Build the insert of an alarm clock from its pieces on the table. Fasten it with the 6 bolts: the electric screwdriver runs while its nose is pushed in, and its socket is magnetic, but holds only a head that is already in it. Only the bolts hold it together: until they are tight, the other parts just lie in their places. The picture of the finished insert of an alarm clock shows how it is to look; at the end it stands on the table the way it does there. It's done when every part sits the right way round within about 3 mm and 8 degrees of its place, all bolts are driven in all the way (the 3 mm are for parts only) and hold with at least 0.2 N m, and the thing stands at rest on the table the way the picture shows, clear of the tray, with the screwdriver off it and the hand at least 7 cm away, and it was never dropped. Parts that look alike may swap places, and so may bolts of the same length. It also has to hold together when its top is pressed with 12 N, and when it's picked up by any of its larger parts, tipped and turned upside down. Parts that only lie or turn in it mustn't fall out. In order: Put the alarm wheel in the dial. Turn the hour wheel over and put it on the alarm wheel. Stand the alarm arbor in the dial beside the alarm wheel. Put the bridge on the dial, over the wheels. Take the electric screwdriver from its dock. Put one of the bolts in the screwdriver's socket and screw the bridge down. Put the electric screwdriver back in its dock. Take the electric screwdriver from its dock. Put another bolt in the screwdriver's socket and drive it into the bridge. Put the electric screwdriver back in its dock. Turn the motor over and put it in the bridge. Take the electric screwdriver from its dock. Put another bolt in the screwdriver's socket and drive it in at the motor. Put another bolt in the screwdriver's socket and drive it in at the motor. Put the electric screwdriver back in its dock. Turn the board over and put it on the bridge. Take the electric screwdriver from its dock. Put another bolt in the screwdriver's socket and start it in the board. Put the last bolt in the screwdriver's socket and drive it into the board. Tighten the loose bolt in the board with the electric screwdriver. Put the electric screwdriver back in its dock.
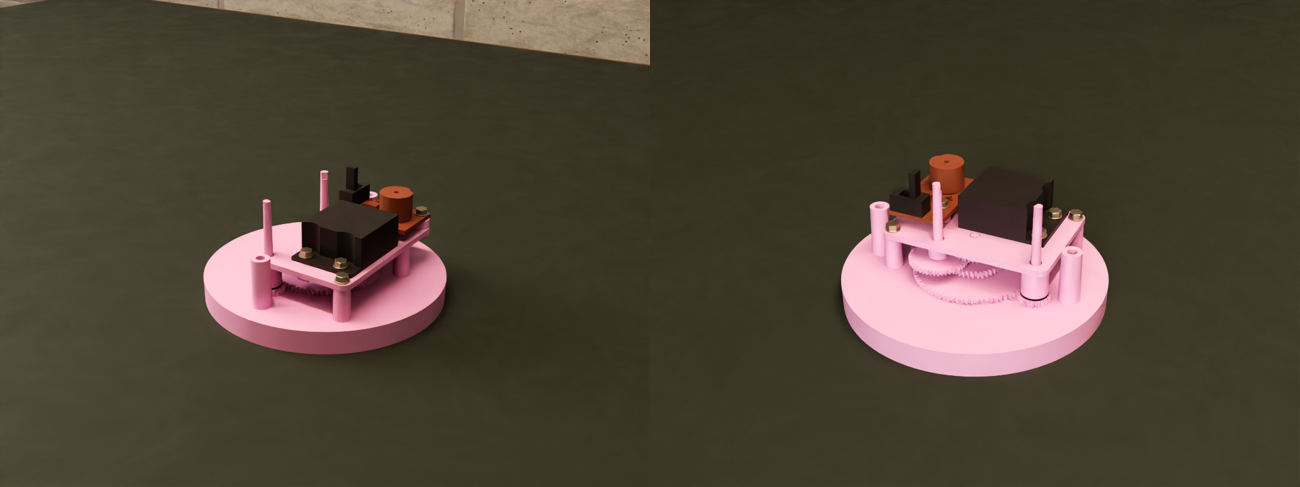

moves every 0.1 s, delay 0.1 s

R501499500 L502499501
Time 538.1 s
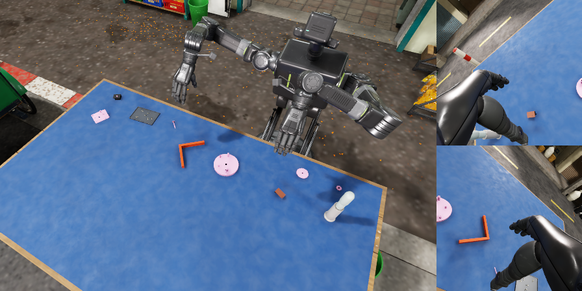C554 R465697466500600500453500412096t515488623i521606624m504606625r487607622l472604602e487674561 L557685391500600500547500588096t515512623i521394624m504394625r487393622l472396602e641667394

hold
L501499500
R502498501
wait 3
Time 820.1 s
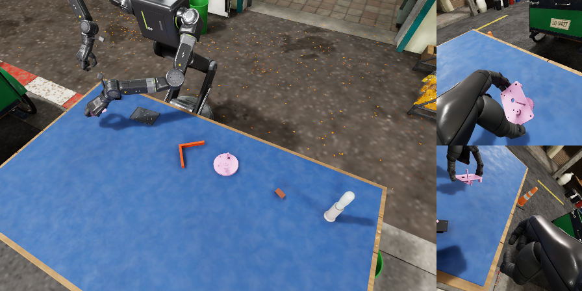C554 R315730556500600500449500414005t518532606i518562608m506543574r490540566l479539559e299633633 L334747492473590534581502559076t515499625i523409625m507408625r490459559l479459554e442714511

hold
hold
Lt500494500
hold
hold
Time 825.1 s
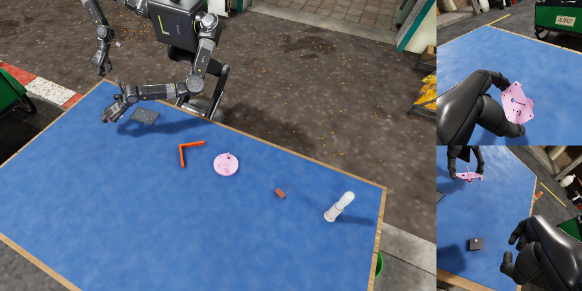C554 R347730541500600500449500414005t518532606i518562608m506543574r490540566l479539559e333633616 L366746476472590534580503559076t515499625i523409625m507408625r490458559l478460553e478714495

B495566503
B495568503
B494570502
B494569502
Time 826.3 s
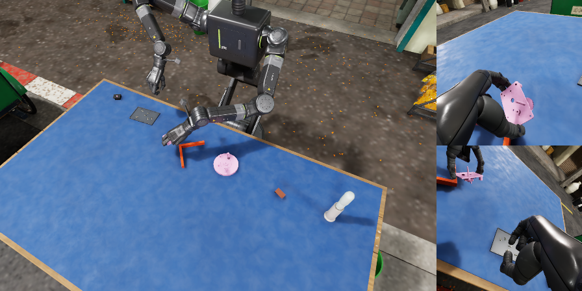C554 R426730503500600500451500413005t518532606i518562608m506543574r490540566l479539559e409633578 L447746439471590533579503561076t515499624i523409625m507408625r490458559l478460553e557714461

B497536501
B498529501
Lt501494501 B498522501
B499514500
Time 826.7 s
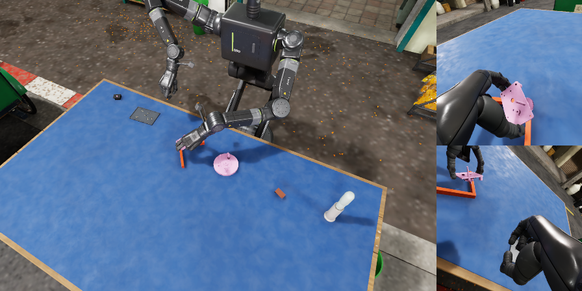C554 R441730496500600500452500413005t518532606i518562608m506543574r490540566l479539559e422633572 L461746432471590533579503562076t515499624i523409625m507408625r490458559l478460553e570714455

hold
L499499501
hold
hold
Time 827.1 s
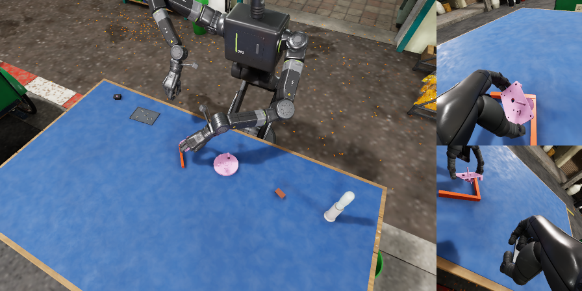C554 R442730496500600500451500413005t518532606i518562608m506543574r490540566l479539559e423633572 L463747432471590533579503561076t515499625i523409625m507408625r490458559l478460553e571714455

hold
hold
Lt500493500
hold
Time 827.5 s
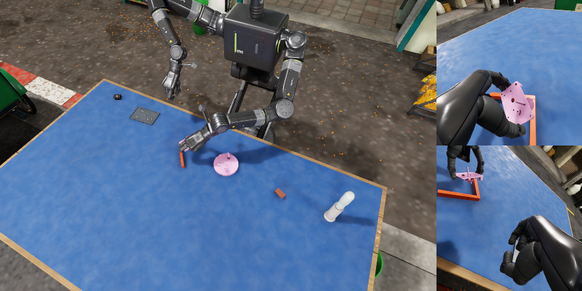C554 R442730496500600500451500413005t518532606i518562608m506543574r490540566l479539559e423633572 L463746432471590533579503561076t515499625i523409625m507408625r490458559l478460553e571714455

hold
hold
hold
hold
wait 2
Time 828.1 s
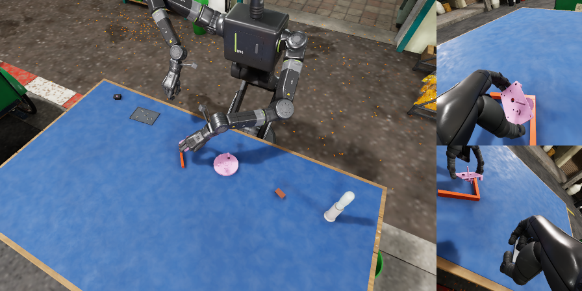C554 R442730496500600500451500413005t518532606i518562608m506543574r490540566l479539559e423633572 L463746432471590533579503561075t515499624i523408625m507408625r490458559l478460553e571714455

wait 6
Lt499494501
hold
hold
hold
Lt501493500
hold
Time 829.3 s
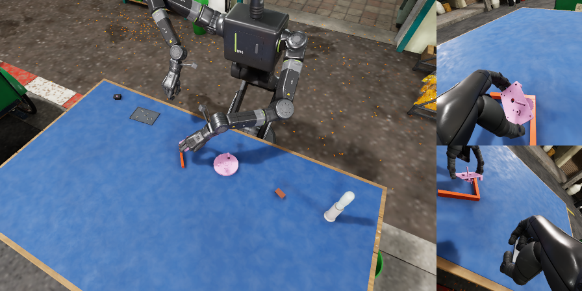C554 R442730496500600500451500413005t518532606i518562608m506543574r490540566l479539559e423633572 L463746432471590533579503561076t514499625i523409625m507408625r490458559l478460553e571714455

Lt501494500
hold
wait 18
L504498499500498500500
L508497498500495500500
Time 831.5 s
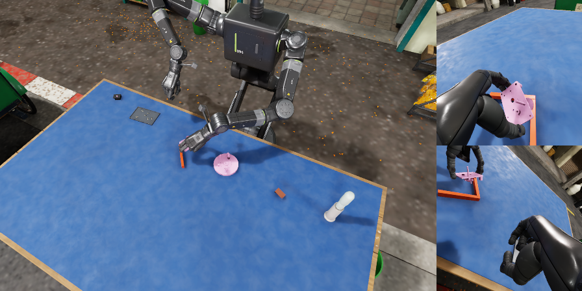C554 R442730496500600500451500413005t518532606i518562608m506543574r490540566l479539559e423633572 L463746432471590533579503562076t515499624i523409625m507408625r490458559l478460553e571714455

L514496495500491500500
L519495492500488500500
L523495489500485500500
L525496489500482500500
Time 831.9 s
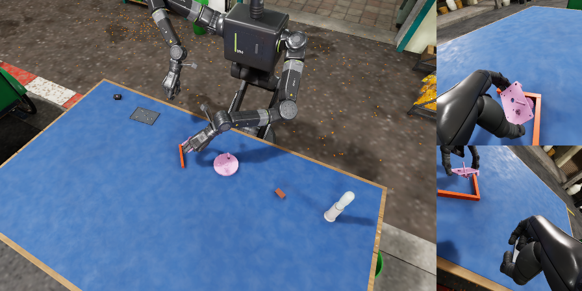C554 R442730496500600500451500413005t518532606i518562608m506543574r490540566l479539559e423633572 L469745429467590529569502572076t515499624i523409625m507408625r490458559l478460553e578716454

L526495488500481500500
L527495487500481500500
L528493486500481500500
L529493487501481500500
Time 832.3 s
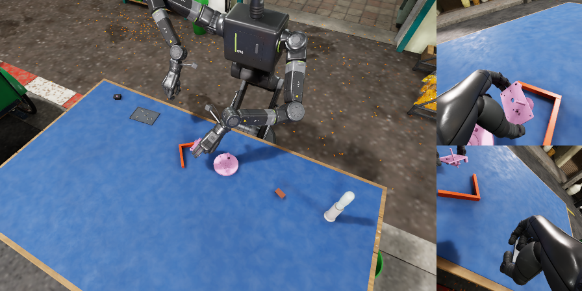C554 R442730496500600500451500413005t518532606i518562608m506543574r490540566l479539559e423633572 L479743423460590518547503588076t515499624i523409625m507408625r490458559l478460553e587719455

L528492488501481500500
L527493489500481500500e512501500
L526492490500481499500
L527492489500481499500
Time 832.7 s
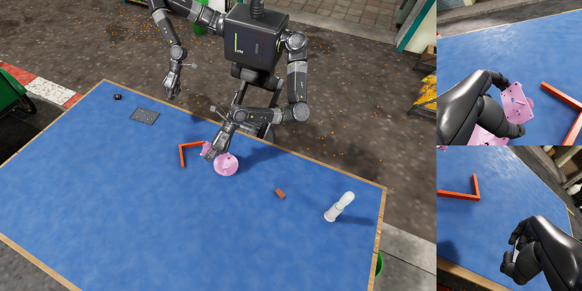C554 R442730496500600500451500413005t518532606i518562608m506543574r490540566l479539559e423633572 L490741417456590507520502598076t515499624i523409625m507408625r490458559l478460553e592720455

L526493489500481500500
L526494488500481500500
L525498488500481499500
L525503487500481499500
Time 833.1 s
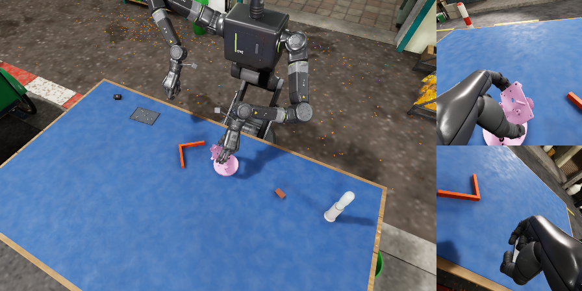C554 R442730496500600500451500413005t518532606i518562608m506543574r490540566l479539559e423633572 L501738411456590495492502600076t515499624i523409625m507408625r490458559l478460553e594721456

L526507487500481500500
L528508487500481500500e505502502
L528508487500481499500
L526508488500481499500t501493501
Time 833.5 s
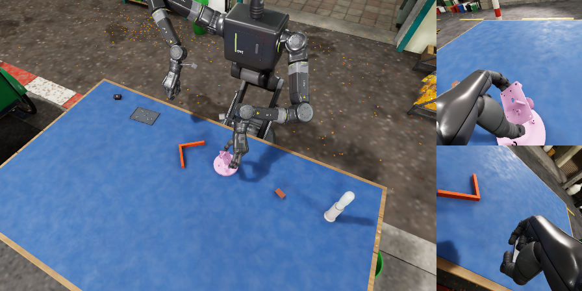C554 R442730496500600500451500413005t518532606i518562608m506543574r490540566l479539559e423633572 L512741405459590483465502594076t515499624i523409625m507408625r490458559l478460553e596723457

L525509489500481500500
L525508488500481500500
L525508488500480500500
L525508488500480500500
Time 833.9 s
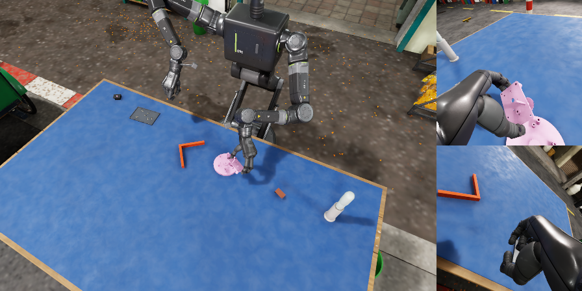C554 R442730496500600500451500413005t518532606i518562608m506543574r490540566l479539559e423633572 L522745399466590473441502581076t516499625i523408625m507408625r490458559l478460553e596725458

L525508488500481499500e497500500
L525508488500481499500
L524508489500482500500
L522509490500483500500t499494501
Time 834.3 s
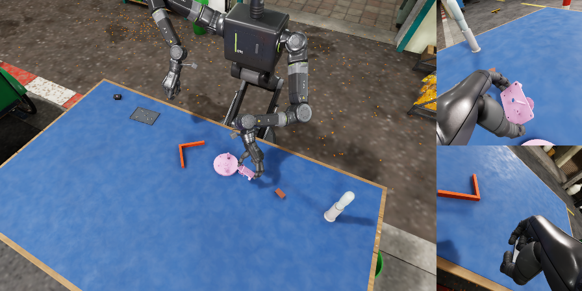C554 R442730496500600500451500413005t518532606i518562608m506543574r490540566l479539559e423633572 L534750392476590464419502558075t516499625i523408625m507408625r490458559l478460553e594725459

L517509492500487500500
L511509495500491500500t499493500
L506511498t500493500
L503514499500498500500
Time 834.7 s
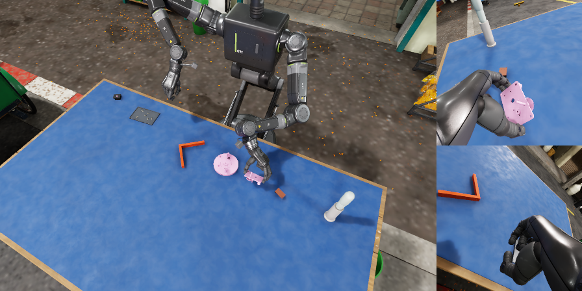C554 R442730496500600500451500413005t518532606i518562608m506543574r490540566l479539559e423633572 L539753389481590461411502546076t515499625i523408625m507408625r490458559l478460553e593726460

L501515500
L501514501
L501509502
L501504501
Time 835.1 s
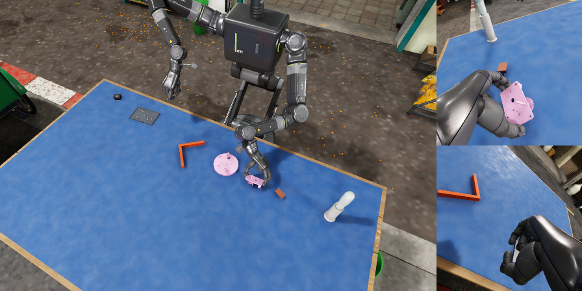C554 R442730496500600500451500413005t518532606i518562608m506543574r490540566l479539559e423633572 L540760389482590461411502546075t515499625i523408625m507408625r490458559l478460553e592728461

Lt501494501
hold
hold
hold
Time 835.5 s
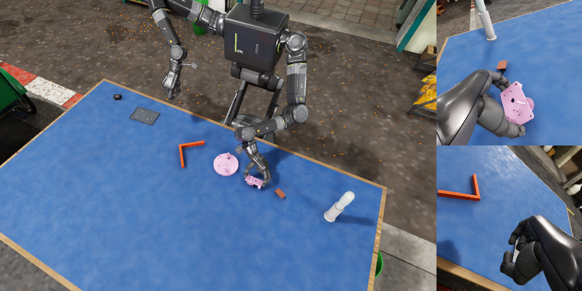C554 R442730496500600500451500413005t518532606i518562608m506543574r490540566l479539559e423633572 L540761389482590461411502546076t515499625i523409625m507408625r490458559l478460553e592728461

hold
L501500500
L501501499
L501502499
hold
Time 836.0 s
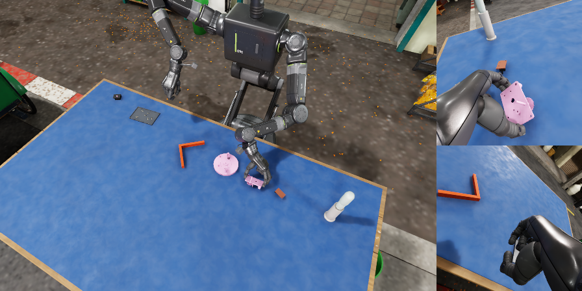C554 R442730496500600500451500413005t518532606i518562608m506543574r490540566l479539559e423633572 L540761389482590461411502546076t515499625i523409625m507408625r490458559l478460553e592728461

L501501500e502498498
hold
L501499501m500502500
Lt500493500
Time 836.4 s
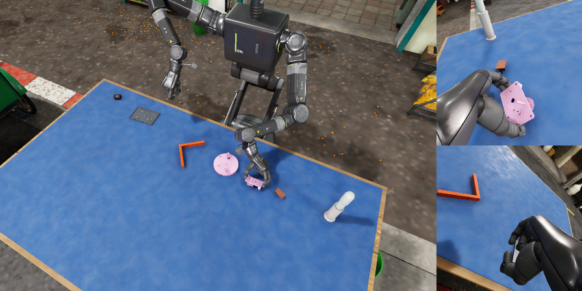C554 R442730496500600500451500413005t518532606i518562608m506543574r490540566l479539559e423633572 L540761389482590461411502546076t515499625i523409625m507408625r490458559l478460553e593728461

Lm500503500
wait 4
L501499500t500496500i500502500m500502500
Lt500499500i500501500m500501500
Lt500501500i500499500m500499500
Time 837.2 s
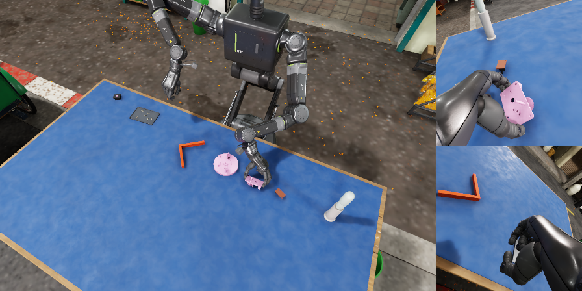C554 R442730496500600500451500413005t518532606i518562608m506543574r490540566l479539559e423633572 L540761389482590461411502546076t515499624i524408625m507408625r490458559l478460553e593728461

Lt500501500i500498500m500498500
Lt500502500i500497500m500497500
Lt500502500i500497500m500497500
Lt500505500i500493500m500493500r500500502l500500502
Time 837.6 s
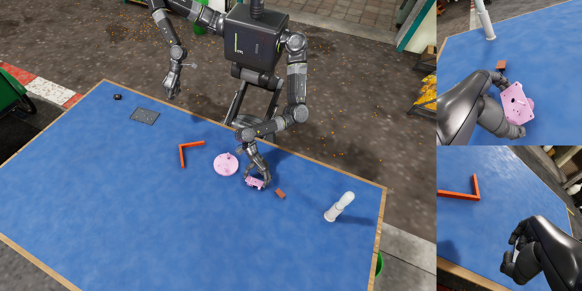C554 R442730496500600500451500413005t518532606i518562608m506543574r490540566l479539559e423633572 L540761389482590461411502546080t515501624i524406625m507406625r490458559l478460553e593728461

Li500495500m499495500r500500503l500500503
Lr500500503l500500503
hold
Lr500500502l500500502
